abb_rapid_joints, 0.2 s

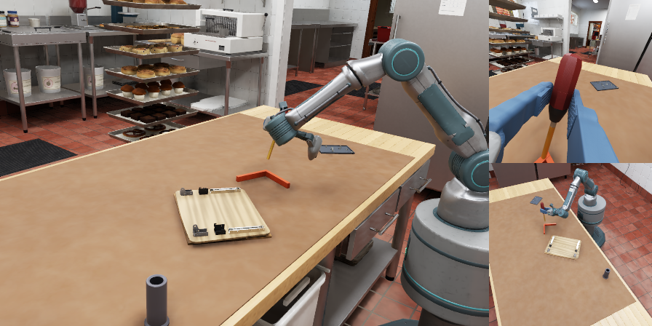R joints -34 38 94 -75 84 -35, 637 121 180, 46 -85 -25, -88 -42 -21, 30. Torso joints 6. Base. Camera -102 1409 609, 53 -77 -36, -81 -59 7
MoveAbsJ [-34.2,38.4,93.6,-75.2,83.8,-35.0], vmax, fine, tool0;
g_MoveTo 30.4;
Set_torso [6.2];
Set_base [0.0,0.0,0.0];

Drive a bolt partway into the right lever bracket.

MoveAbsJ [-28.8,37.0,93.2,-67.5,84.9,-34.4], vmax, fine, tool0;
g_MoveTo 0.4;
